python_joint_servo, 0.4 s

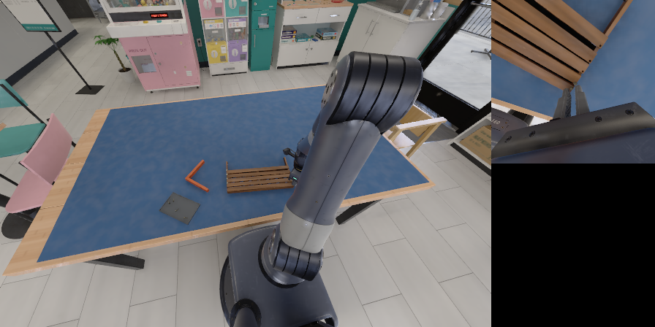R joints 29 29 116 -3 34 -69, 339 -161 41, -1 -3 -100, 68 -73 2, 11. Torso joints 430. Base. Camera 13 138 687, 59 -12 -80, -20 -98 0
arm.servo_j([0.506, 0.509, 2.026, -0.056, 0.586, -1.202])
arm.gripper.move(0.011)
torso.move(0.430)
base.move(0.000, 0.000, 0.000)

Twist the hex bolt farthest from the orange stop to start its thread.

arm.servo_j([0.507, 0.509, 2.032, -0.053, 0.573, -1.205])
arm.gripper.move(0.007)
